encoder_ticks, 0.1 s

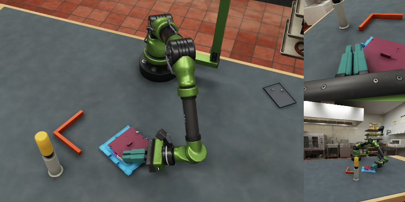R joints -31 62 2 81 -104 109 -69, 474 57 51, 25 -94 -24, -97 -26 0, 6. Camera 990 333 993, -61 -23 -76, -35 94 0
1697,2755,2068,2975,861,3284,1262,6

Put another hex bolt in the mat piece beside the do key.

1697,2757,2068,2974,861,3284,1263,5
